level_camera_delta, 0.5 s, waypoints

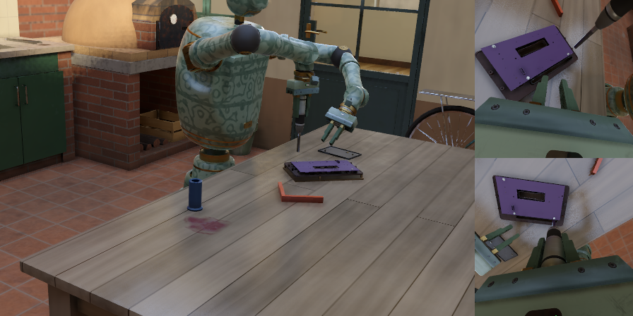R 246 476 2039, 1 100 0, -84 0 -54, 31. L 364 589 2112, -52 71 -48, -80 -21 56, 24. Base. Camera 692, 1 30 95, 100 -5 0

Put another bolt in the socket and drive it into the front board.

R500499500500500500490 L545508578556443498500 B500501500
